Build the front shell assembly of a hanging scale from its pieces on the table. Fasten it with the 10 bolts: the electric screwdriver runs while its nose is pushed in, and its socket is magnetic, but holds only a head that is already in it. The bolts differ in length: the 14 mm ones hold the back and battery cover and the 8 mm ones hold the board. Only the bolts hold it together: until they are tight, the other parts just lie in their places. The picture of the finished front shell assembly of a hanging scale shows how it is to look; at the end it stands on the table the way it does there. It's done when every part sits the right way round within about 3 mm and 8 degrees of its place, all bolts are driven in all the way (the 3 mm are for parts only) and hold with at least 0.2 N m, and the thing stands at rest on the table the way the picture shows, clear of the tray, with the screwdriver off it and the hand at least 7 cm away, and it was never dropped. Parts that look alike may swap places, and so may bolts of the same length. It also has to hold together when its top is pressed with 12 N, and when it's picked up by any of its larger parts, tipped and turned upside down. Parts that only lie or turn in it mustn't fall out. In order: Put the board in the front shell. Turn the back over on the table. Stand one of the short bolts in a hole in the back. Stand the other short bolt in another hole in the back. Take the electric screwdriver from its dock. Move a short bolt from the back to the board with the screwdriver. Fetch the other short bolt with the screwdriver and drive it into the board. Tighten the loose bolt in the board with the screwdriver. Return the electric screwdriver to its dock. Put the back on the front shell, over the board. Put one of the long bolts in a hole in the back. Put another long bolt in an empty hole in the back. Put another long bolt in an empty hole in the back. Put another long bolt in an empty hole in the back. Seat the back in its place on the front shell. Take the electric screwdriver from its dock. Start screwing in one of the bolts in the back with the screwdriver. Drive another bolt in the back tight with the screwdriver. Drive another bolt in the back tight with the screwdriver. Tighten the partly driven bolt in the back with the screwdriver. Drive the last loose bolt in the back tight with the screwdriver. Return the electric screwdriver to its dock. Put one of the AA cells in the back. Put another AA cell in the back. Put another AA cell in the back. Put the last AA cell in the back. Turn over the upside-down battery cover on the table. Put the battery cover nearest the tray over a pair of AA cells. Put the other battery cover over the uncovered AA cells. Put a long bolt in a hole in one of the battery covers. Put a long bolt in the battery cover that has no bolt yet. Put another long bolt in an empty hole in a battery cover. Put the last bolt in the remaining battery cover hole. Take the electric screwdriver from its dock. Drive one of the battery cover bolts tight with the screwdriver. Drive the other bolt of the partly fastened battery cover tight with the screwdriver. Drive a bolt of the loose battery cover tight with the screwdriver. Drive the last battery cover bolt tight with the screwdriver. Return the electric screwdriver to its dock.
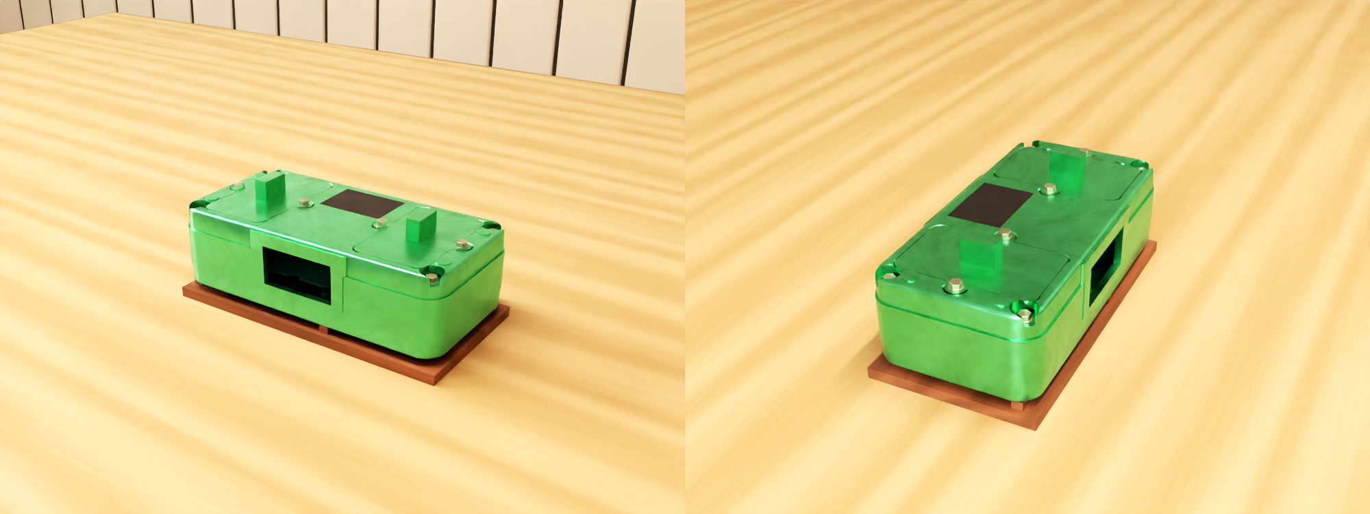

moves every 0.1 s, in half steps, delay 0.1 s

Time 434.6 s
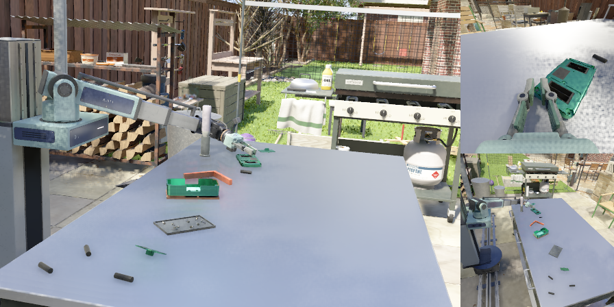C513 R528633830573526437435497424011e466612855

R499478502
R500456500
R501434498
R499408497
R498390496502502501500
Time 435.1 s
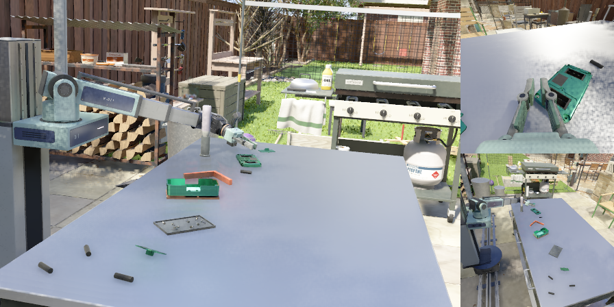C513 R528626830573526437435497424011e465607855

R496374488502504501500
R496370481503508502500
R492376466503514502500
R486390449506520506500
R480408426509530508500
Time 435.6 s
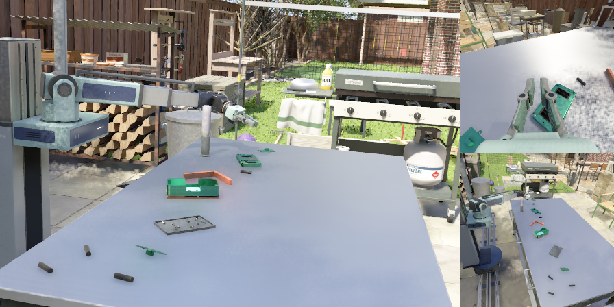C513 R527600826569529434431498427011e466584853

R474426406512536511500
R468446387515544510500
R462464373518550510500
R460480367519554511500
R459492364520554509500
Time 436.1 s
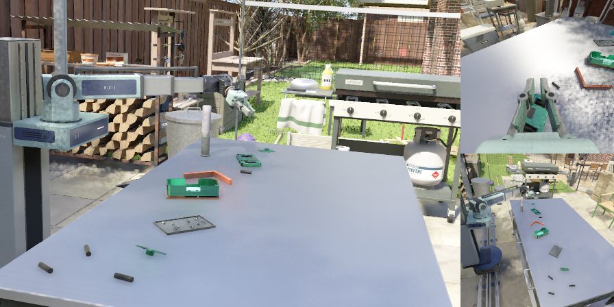C513 R521587804546540421414498449011e472566842

R459500364522556507500
R458508366521556505500
R458514366521556505500
R460518367522554503500
R460520367523554501500
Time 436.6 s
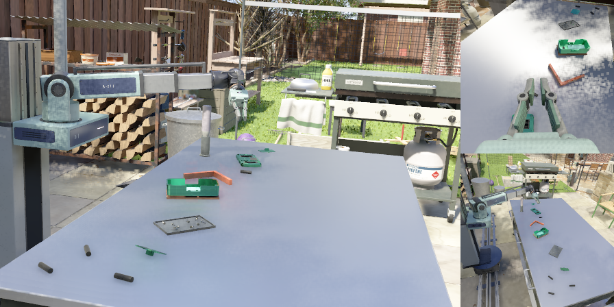C513 R513588776511555417401499486011e482559820

R461524368523554498500
R461526368524554497500
R463528369522554496500
R462530371522554493500
R462530371522554493500
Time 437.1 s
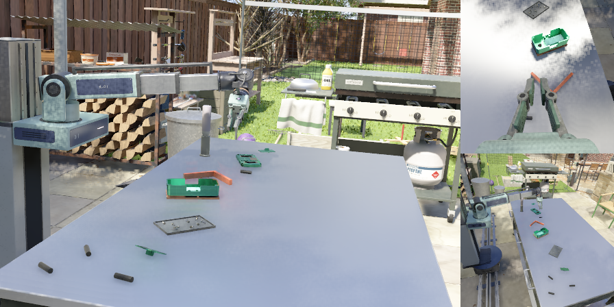C513 R505593747481569430403499525011e491557791

R462530371521554490500
R465530370519552489500
R464532372518552488500
R464534372517552485500
R464536372516554484500
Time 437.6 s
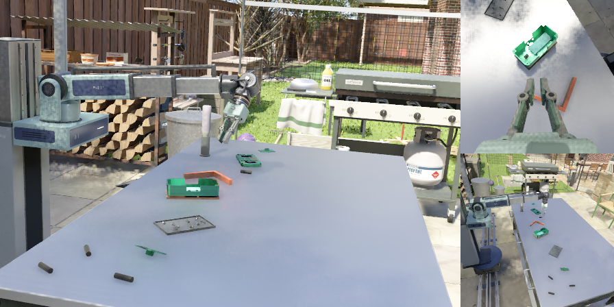C513 R498600720463580452420499560011e495557756

R463536369514554483500
R465536370514552483500
R465534370513552480500
R466534371512552479500
R466534371509552480500
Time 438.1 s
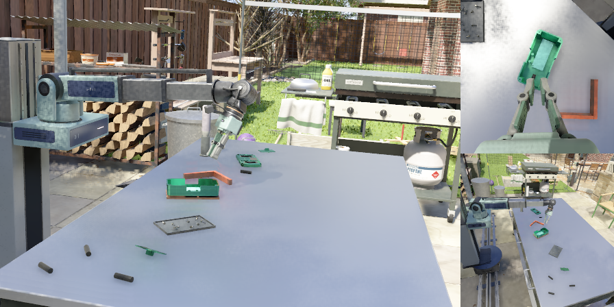C513 R490608693461589477449499586011e492559720

R467534374507552478500
R467536374505552479500
R468536372503552478500
R469536371503552478500
R469536371501552477500
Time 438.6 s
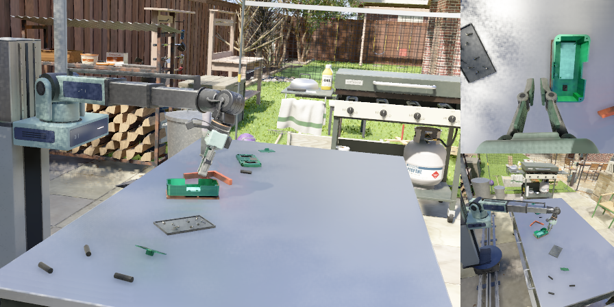C513 R484615666470595496485500599011e483562686

R468536369498552477500
R468538369497552476500
R469538368496552478500
R468538369493552478500
R470536373492550480500
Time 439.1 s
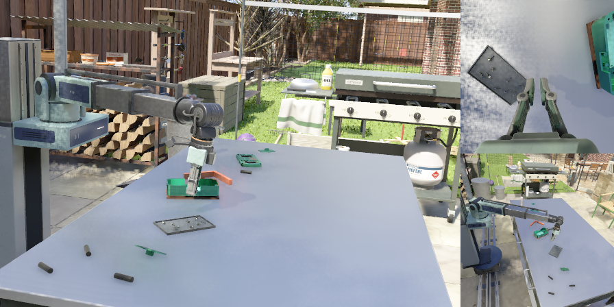C513 R478623638486599504523500597011e470566656

R471530386491546482500
R477526402491538484500
R481522424493530488500
R486518442494522491500
R491512460494516494500
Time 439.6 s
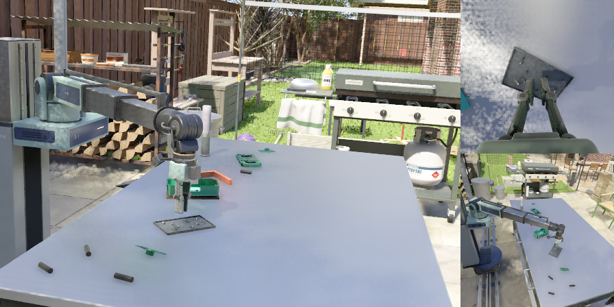C513 R473629617499600501550500586011e459571636

R493508471496512495500
R497506483498508496500
R498504489
hold
hold
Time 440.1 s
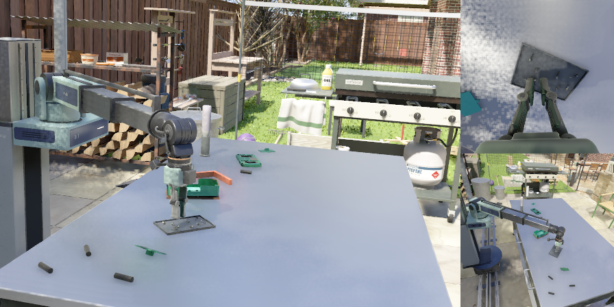C513 R472630612502600499556500583011e456573631

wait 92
R497500501500502500500
R492504504
R486506510500504500500
R478512514500506500500
R476518518499508502500
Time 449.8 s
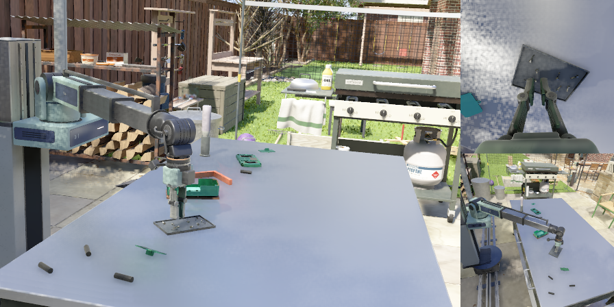C513 R471631612502600499557500582011e455573632

R481522514
R489524509
R495524504500502500500
R497520501
R498516499
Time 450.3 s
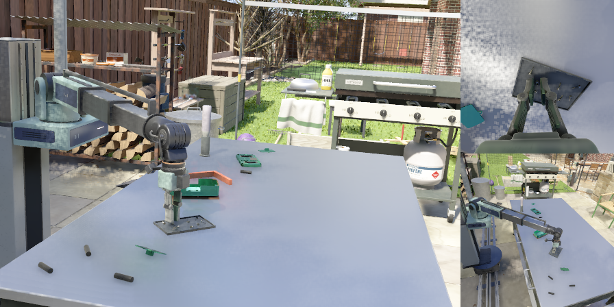C513 R467635615501600499560500580011e452577635

R500510500
hold
hold
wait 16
R500500500500500500494
R500500500500500500494
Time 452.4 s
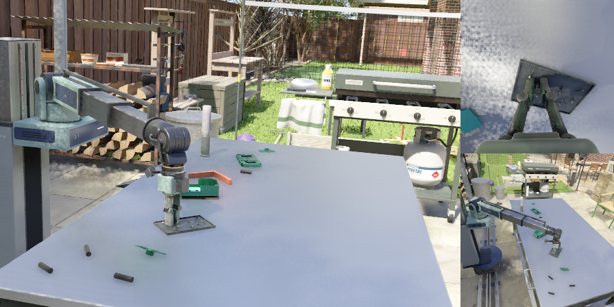C513 R467637615501600499561500580011e452579635

R500500500500500500494
hold
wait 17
R500498500
R502496501
R505494503
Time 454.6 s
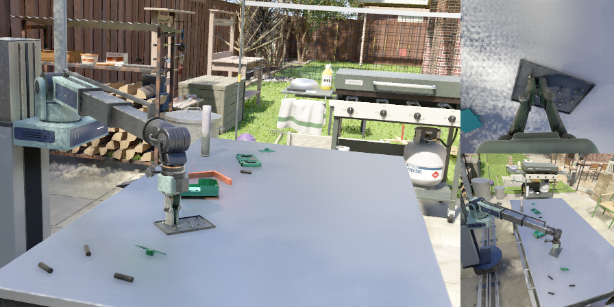C513 R467637615501600499561500580006e452579635

R512496508
R514498512
R512502511
R510504507
R505504503500500500505
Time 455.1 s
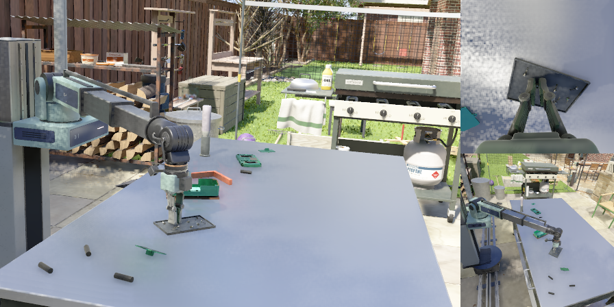C513 R469636616501600499561500580006e454578636

hold
R500502500
hold
hold
R498500503
R494500506
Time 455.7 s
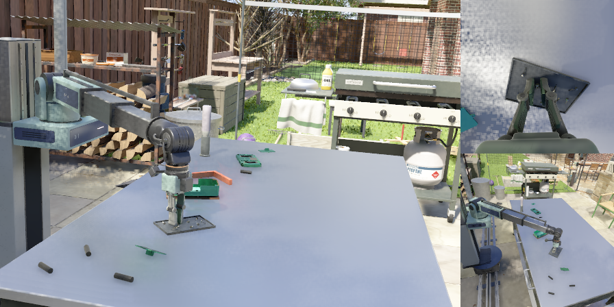C513 R470637617501600499561500580011e454579636

R493500507
R492500504
R495500504
hold
R499502502
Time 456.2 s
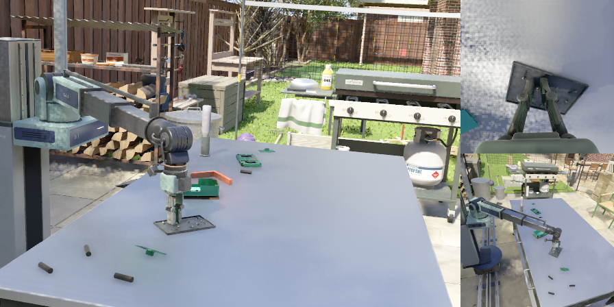C513 R468637618501600499561500580011e453579637

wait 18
R500500500500500500494
R500500500500500500494
R500500500500500500494
hold
hold
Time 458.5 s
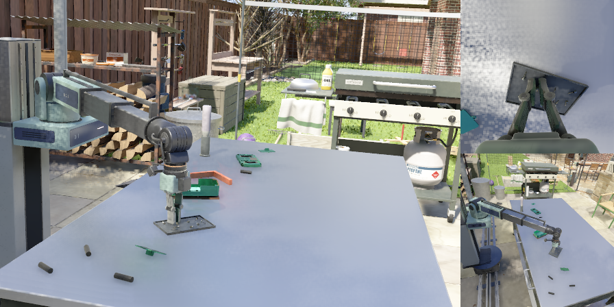C513 R468637618501600499561500580006e453579638

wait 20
R500498500
R500488500
R500472500
R500456500
R500442500e500440500
R500430500e500426500
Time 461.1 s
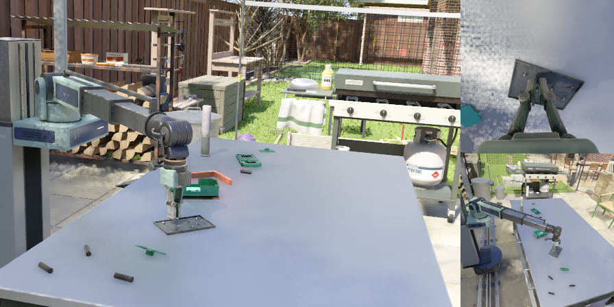C513 R468632618501600499561500580006e453576638

R500420500e500414500
R500416500e500410500
R500414500e500408500
R500416500e500406500
R500420500e500410500
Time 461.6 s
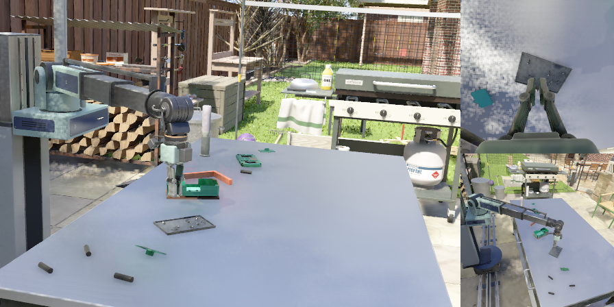C513 R468615618501600499561500580006e453560638

R500428500e500416500
R500438500e500426500
R500450500e500438500
R500466500e500454500
Re500472500
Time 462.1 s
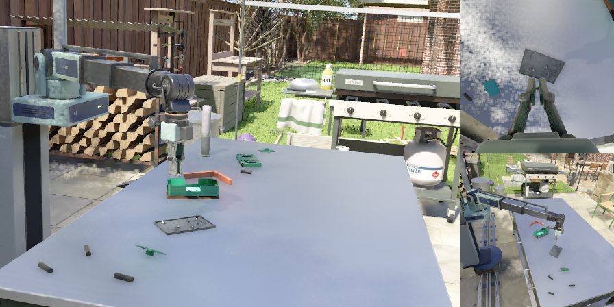C513 R468601618501600499561500580006e453545638

hold
hold
hold
hold
hold
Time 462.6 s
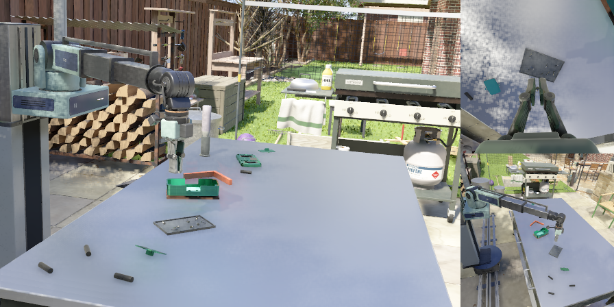C513 R468600618501600499561500580006e453543638

hold
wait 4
B500503500
B500509500
B500519500
B500528500
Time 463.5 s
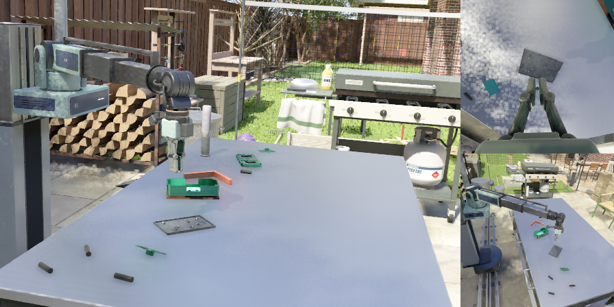C513 R469600620501600499561500580006e453542639

B500537500
B500544500
B500551501
B500557501
B500562500
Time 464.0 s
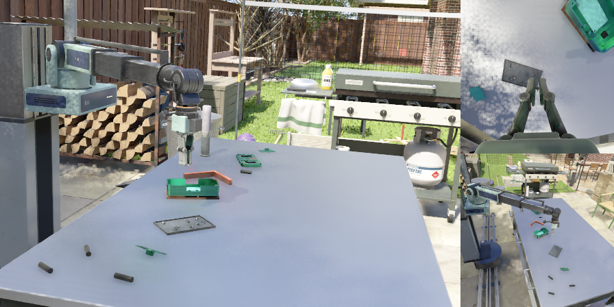C513 R474600642501600499560500580006e458542659

B501566500
B501569500
B500571501
B500572501
B501571500
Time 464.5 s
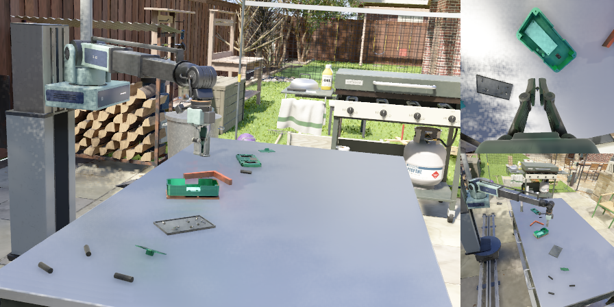C513 R482600678501600499560500580006e465542694

B501570500
B500567500
B500563501
B501558500
B501553500
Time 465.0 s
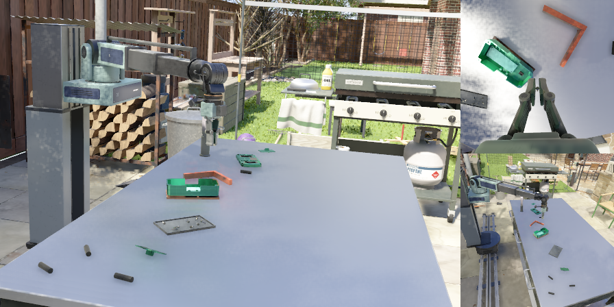C513 R490599713501600499560500580006e474542729

B500546500
B500539501
B500530500
B500522500
B500513500
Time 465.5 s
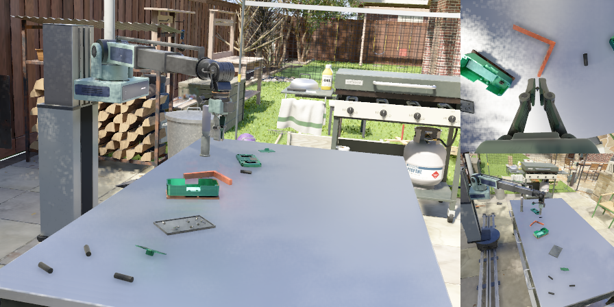C513 R494600734501600499560500580006e479542752

hold
hold
hold
hold
hold
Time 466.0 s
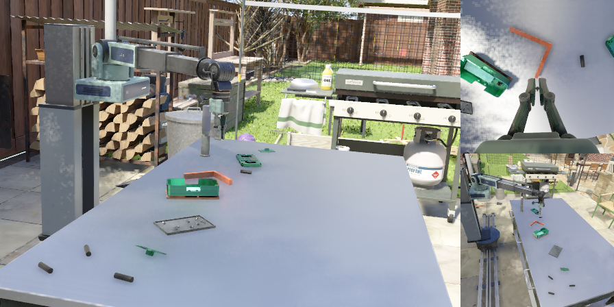C513 R495600735501600499560500580006e479542755

hold
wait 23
R501502506502498501500
R504502512502494504500
R507506529506488509500
R510510546509480516500
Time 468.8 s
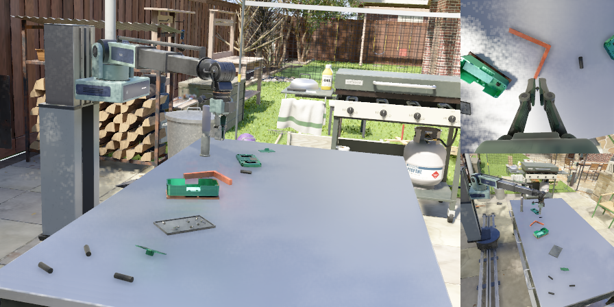C513 R495600737500600500559500581006e480543756

R512516568513470523500
R516522588516462533500
R520524606518454538500
R526528614516450544500
R528528620514446548500
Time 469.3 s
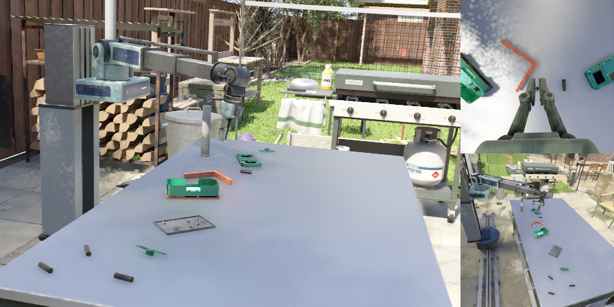C513 R498604753479598506537502593006e491547765

R526528622510446550500
R526526622507446551500
R525526623502446550500
R526528622498446549500
R525530621494446549500
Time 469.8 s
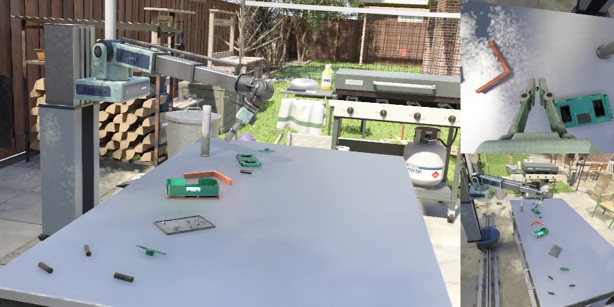C513 R503610779445583495497503600006e513559792

R525530616489446548500
R526530614486446549500
R528528616482446548500
R530530617479446546500
R531532615475446541500
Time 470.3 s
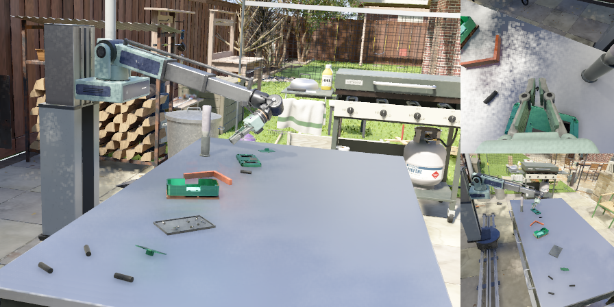C513 R508616803428558462457504590006e527576830

R529534611473448537500
R524536596474456531500
R518538580479464524500
R514540555484474516500
R509542533491484510500
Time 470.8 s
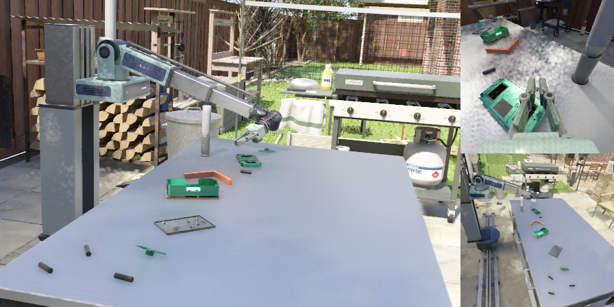C513 R513624824435531431428505570006e528597866

R506540516
R501534506
R502524501
R500516500
R500510500
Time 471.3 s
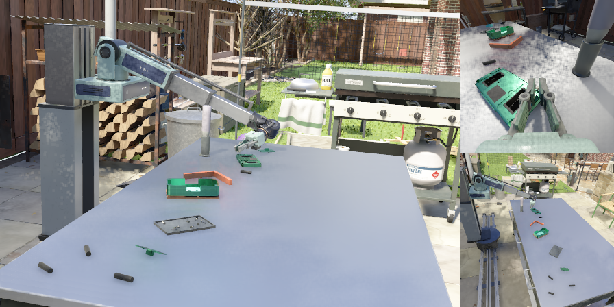C513 R514631827438527427425505566006e528606873

hold
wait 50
R500502500
R501506503
R499508504
R499508504
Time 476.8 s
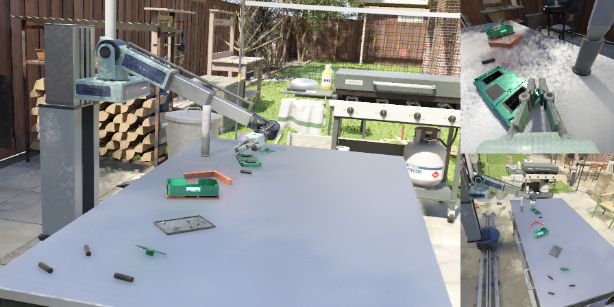C513 R514632827437527427425505566006e528608873

R499506504
hold
R501504503
hold
R500504500
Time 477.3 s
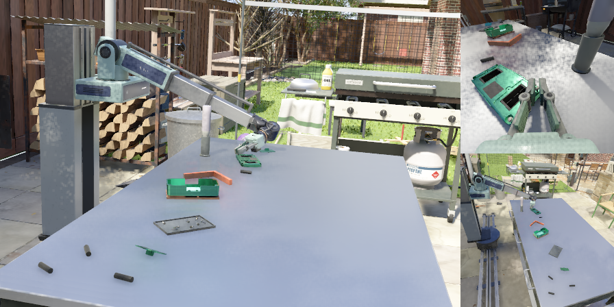C513 R514633828437527427425505566006e528609874

hold
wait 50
R500502500500500500505
hold
hold
hold
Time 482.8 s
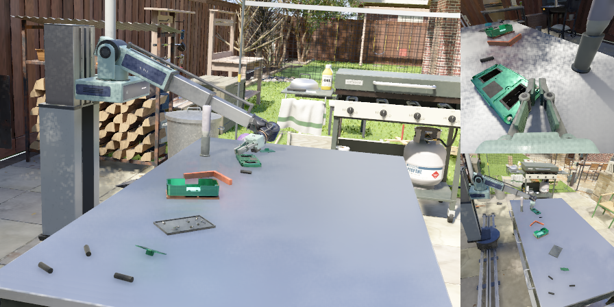C513 R514633828437527427425505566010e528609874

hold
hold
hold
hold
hold
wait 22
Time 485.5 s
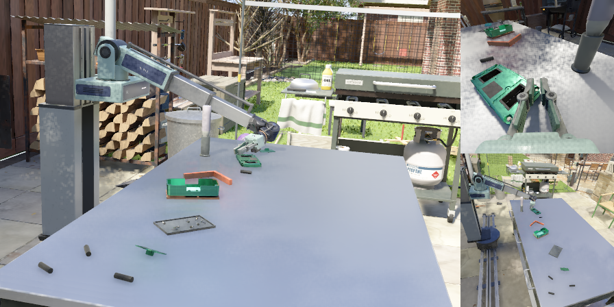C513 R514633828437527427425505566011e528609874

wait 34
R501498498
R501488498
R500472500
R497448501
R494426501502500497540
R488406499507498493540
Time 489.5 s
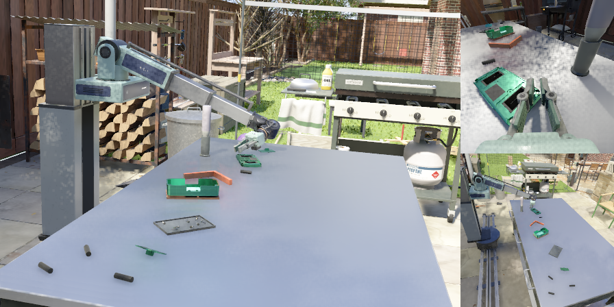C513 R514630828437527427425505566011e528606874

R478390500517498485540
R464382500527498477529
R453378502536500469500
R445378504542500463500
R441380506547498459500
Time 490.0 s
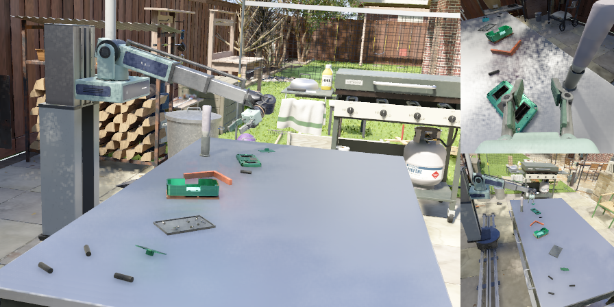C513 R509607828442544431425504566057e519577872

R438384506548498458500
R435388507551498457500
R433390506552498455500
R431394506553498454500
R431398506554498452500
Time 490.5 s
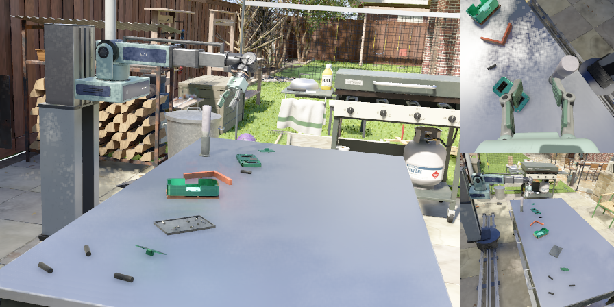C513 R496583829462580453426503567056e495538863

R432410507553500454500
R439428507550500459500
R448456506541498465500
R459486504532498474500
R469516503523500480500
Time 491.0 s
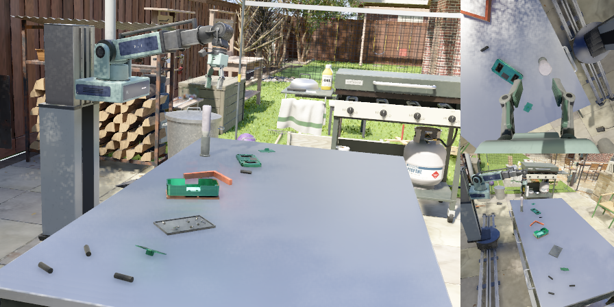C513 R483565831491599487426502567055e467514849

R480542501516500487500
R487558501511500491500
R493566500
R497560501
R499550502
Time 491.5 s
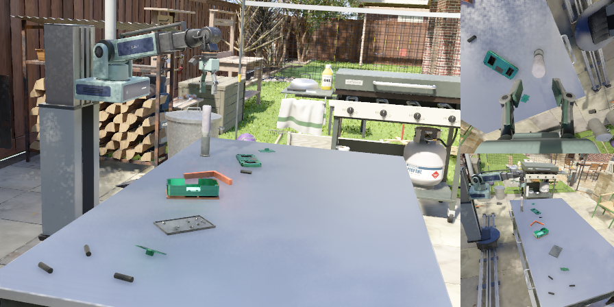C513 R478573831502600499426502567056e457520844

R500534500
R500524500
hold
R500508500
hold
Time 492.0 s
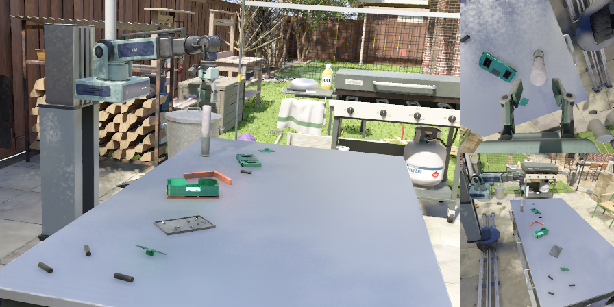C513 R478580831502600500426502567056e457526844

hold
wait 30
R500500500500502500500
R500502500500504500500
R499506502500508500500
R499510502502514501500
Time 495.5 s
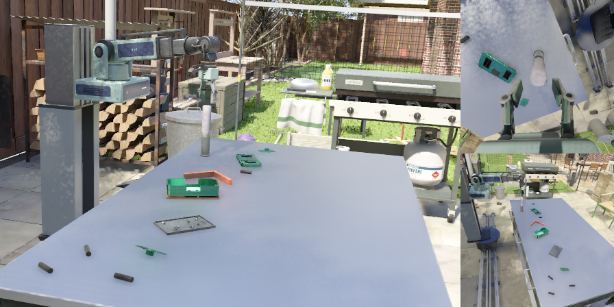C513 R478581831502600500426502568056e457527844

R498512503501516503500
R498512503501518503500
R497514501502514501500
R497514501502510501500
R498518499
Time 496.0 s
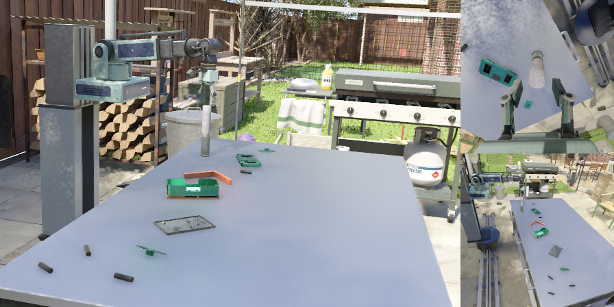C513 R478583832501600500434500575055e457529845

R500520500500502500500
R500524500
R500526500
R500524500
R500522500
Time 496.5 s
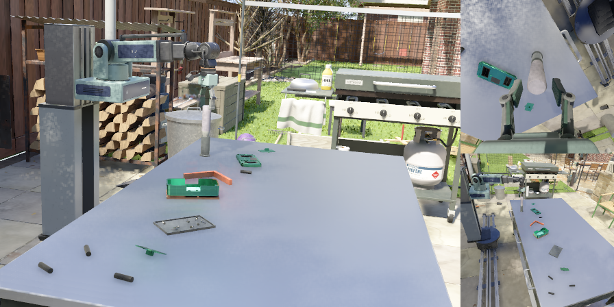C513 R477587832501600501436500576055e457532844

R500520500
R500514500
R500510500
R500504500
hold
